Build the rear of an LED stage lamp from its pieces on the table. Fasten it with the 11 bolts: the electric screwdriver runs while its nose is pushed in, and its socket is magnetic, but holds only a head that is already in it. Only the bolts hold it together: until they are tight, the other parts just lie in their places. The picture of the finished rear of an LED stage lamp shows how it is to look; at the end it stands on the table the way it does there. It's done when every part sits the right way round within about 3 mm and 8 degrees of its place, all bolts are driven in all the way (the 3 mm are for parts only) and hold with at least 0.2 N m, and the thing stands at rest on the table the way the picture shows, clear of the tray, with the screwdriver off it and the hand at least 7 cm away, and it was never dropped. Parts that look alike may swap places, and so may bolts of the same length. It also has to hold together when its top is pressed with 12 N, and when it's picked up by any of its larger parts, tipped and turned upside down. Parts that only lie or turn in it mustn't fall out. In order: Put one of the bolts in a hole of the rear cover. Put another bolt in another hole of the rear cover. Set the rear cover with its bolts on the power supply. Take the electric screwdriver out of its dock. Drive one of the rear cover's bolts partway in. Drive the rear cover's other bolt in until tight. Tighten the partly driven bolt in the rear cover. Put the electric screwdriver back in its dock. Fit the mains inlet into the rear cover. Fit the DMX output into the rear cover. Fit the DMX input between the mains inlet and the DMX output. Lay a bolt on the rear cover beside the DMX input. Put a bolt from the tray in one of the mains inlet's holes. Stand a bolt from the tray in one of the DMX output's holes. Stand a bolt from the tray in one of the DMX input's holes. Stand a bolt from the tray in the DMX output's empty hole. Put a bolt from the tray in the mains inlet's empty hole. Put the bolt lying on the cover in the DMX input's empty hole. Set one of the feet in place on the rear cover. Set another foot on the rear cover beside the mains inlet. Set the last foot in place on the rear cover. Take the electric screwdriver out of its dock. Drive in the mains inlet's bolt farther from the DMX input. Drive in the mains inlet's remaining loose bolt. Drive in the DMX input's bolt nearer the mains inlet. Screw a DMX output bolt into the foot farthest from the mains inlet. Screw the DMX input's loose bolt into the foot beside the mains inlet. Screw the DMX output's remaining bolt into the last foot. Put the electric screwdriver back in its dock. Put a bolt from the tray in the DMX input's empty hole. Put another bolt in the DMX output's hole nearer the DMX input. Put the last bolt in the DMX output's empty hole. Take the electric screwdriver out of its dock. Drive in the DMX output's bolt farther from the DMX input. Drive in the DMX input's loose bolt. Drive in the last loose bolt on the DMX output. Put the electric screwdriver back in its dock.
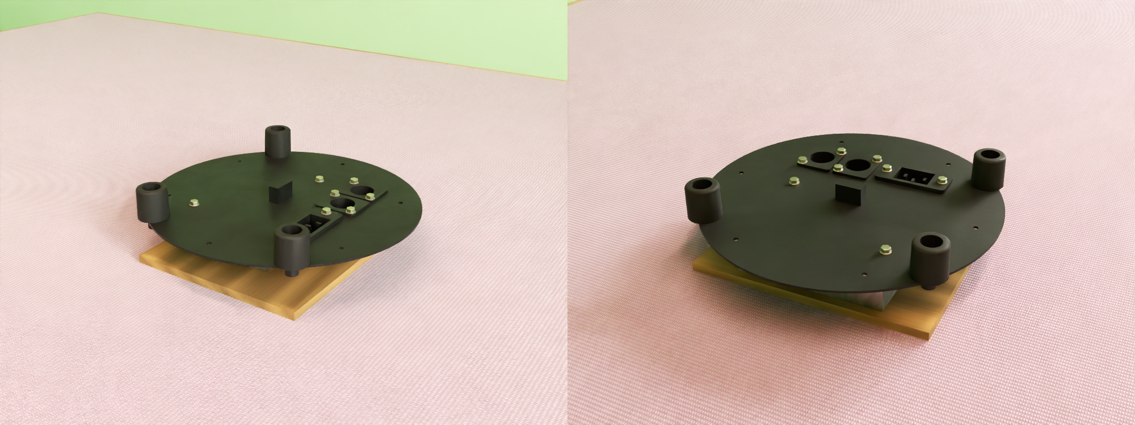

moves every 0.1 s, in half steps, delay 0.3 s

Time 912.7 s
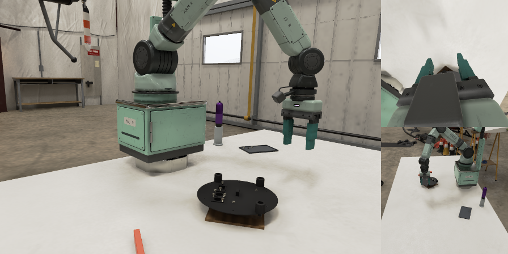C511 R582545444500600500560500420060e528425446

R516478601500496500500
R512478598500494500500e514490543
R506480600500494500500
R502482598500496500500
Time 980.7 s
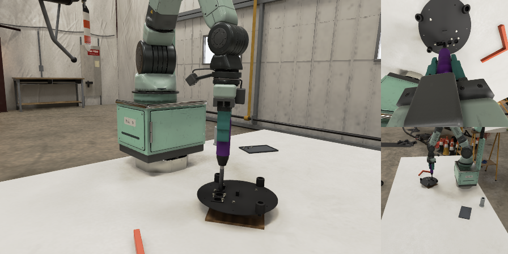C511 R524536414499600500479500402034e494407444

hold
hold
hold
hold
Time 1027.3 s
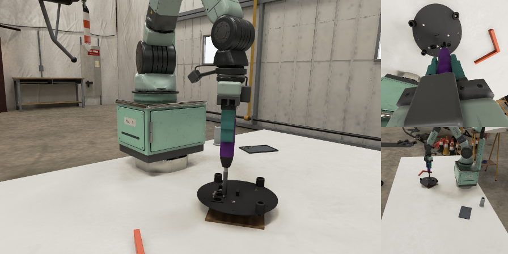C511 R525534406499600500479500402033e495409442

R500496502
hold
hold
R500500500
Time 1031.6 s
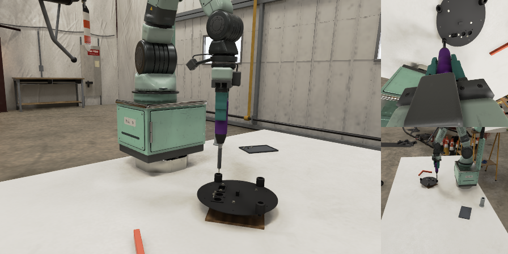C511 R524526431500600500479500402033e491399461

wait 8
R500500500
R500504500
R498508500
R498508500
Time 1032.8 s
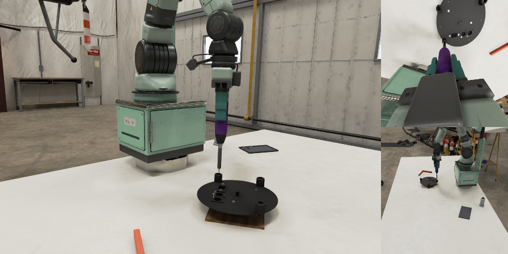C511 R524526431500600500479500402033e491399461

R498508500
R500508500
R500510500
R500510500
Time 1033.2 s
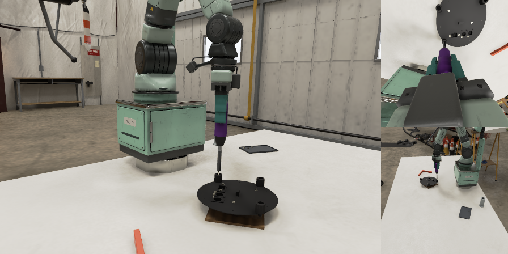C511 R524528431500600500479500402033e492399459

R500506500
R500504500
R500504500
R500504500
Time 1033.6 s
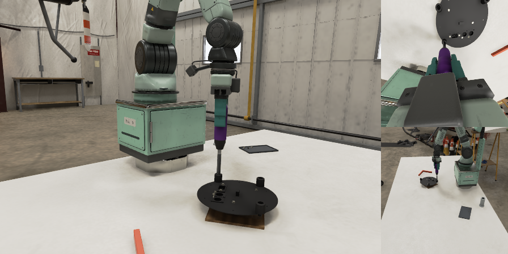C511 R524530431500600500479500402033e493400458

R502504500
R502504500
R500504498
hold
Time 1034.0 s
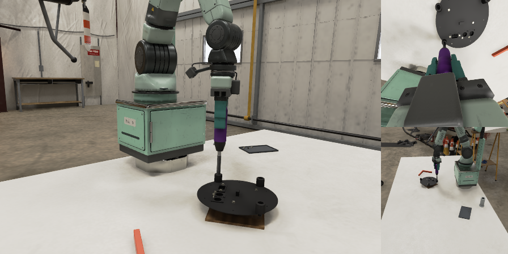C511 R524532432500600500479500402033e494401457

hold
hold
hold
hold
hold
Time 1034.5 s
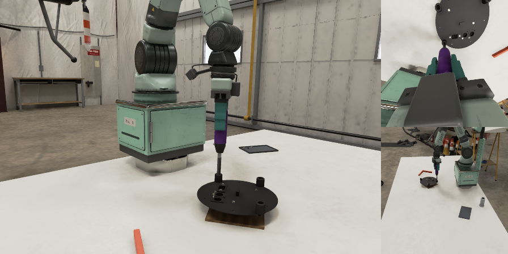C511 R524532431500600500479500402033e494401456

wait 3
R500500500
R500504502
R500506502
R500508500
R500508500
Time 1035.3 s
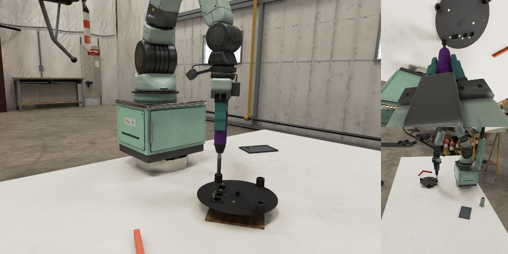C511 R524533431500600499479499402033e495402456

hold
hold
R498506500
hold
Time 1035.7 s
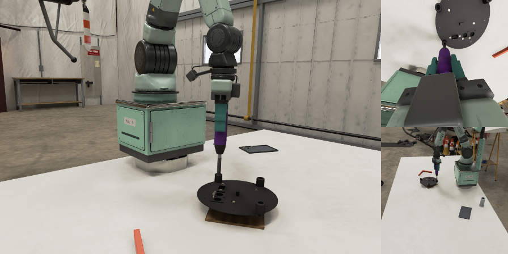C511 R524533431500600499480499402033e495402455

R500508500
hold
hold
hold
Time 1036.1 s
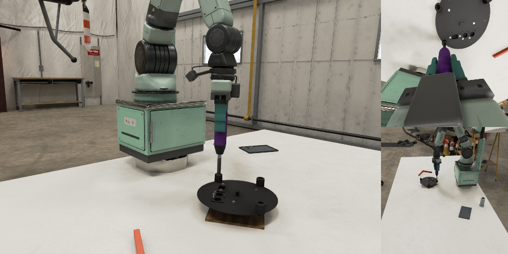C511 R524534431500600500479500402033e495402455

hold
hold
hold
R500508502
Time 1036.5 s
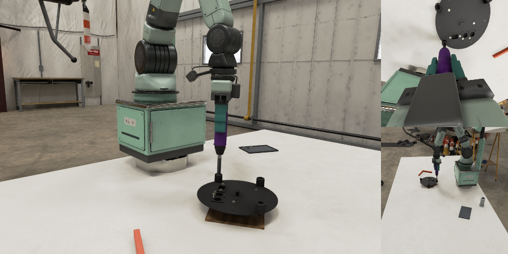C511 R524534431500600500480500402033e495402455

hold
hold
hold
hold
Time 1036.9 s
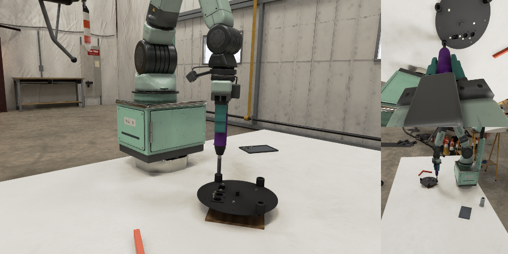C511 R524534431500600499480499402033e496402455

hold
hold
hold
hold
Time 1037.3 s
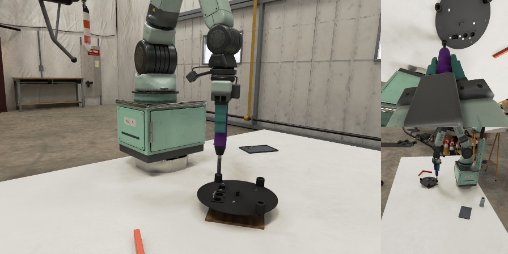C511 R524534431500600499480499402033e496402455

hold
R500506500
hold
hold
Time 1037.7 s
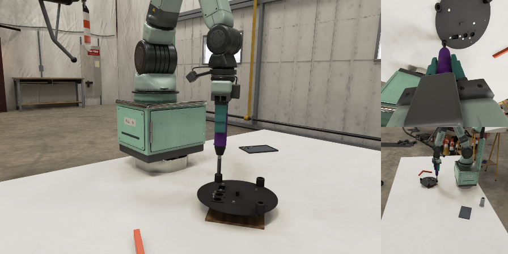C511 R524534431500600499480499402033e496402455

R500508500
hold
hold
hold
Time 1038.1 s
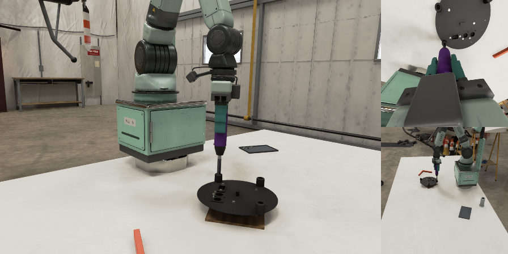C511 R524534431500600500480500402033e496402455

hold
hold
R498506502
hold
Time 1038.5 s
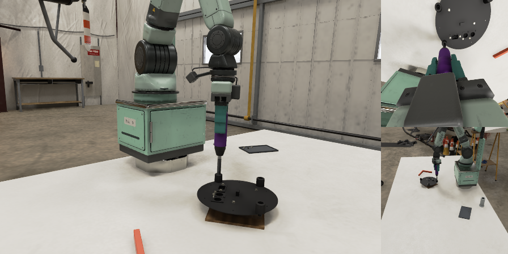C511 R524534431500600500480500402033e496402454

hold
R500508500
hold
R500506500
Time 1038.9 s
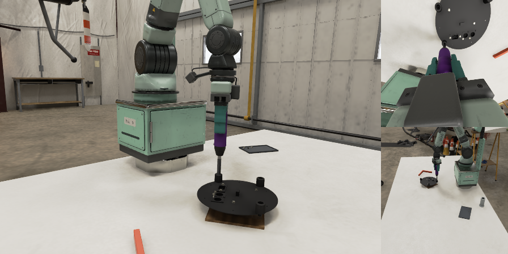C511 R524534431500600499480499402033e496402455

hold
hold
hold
hold
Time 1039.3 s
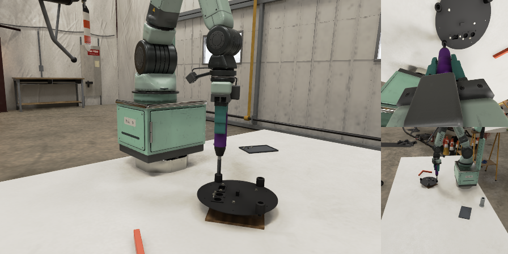C511 R524535431500600500480500402033e496403454

R500508502
hold
hold
R500506500
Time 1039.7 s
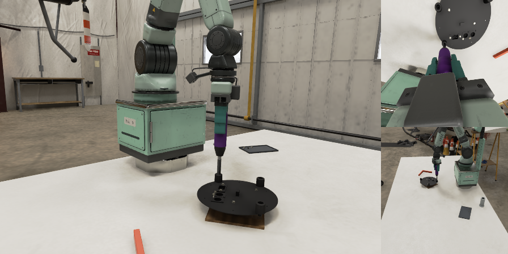C511 R524535431500600500479499402033e496403454

hold
hold
hold
hold
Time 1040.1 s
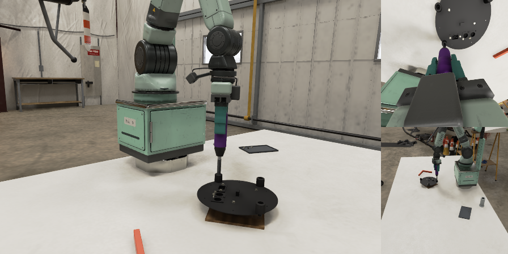C511 R524535431500600500480500402033e496403454

hold
hold
hold
hold
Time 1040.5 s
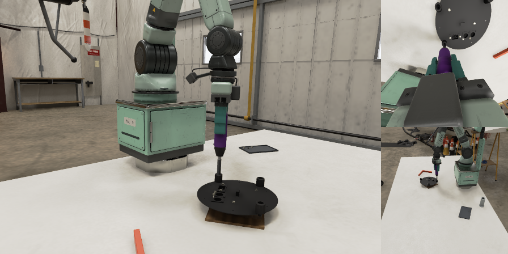C511 R524535431500600500480500402033e496403454

hold
hold
hold
hold
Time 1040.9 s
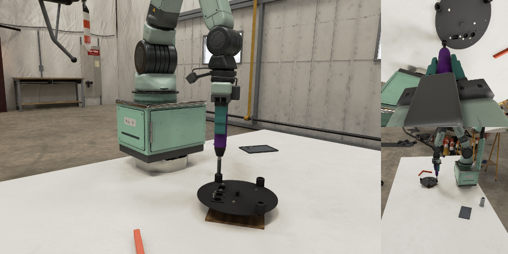C511 R524535431500600500480500402033e496403454

hold
hold
hold
hold
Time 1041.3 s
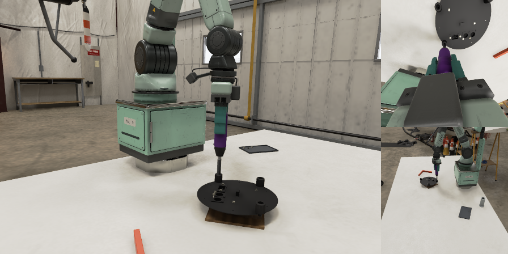C511 R524535431500600500480500402033e496403454

hold
hold
hold
hold
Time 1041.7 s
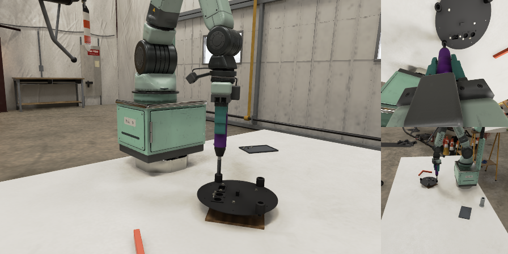C511 R524535431500600500480500402033e496403454

hold
hold
hold
hold
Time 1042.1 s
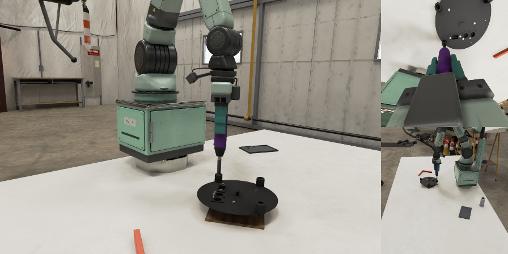C511 R524535431500600500480500402033e496403454

hold
hold
hold
hold
